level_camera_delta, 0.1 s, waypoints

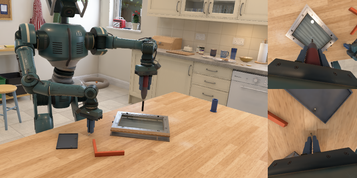R -181 590 1226, 0 100 0, -88 0 48, 5. L 85 372 1333, 0 100 0, -91 0 -41, 35. Base. Camera 614, 2 28 96, 100 -7 0

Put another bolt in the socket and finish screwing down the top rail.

R499511498499500501502 L499499500500500500466 B500500500
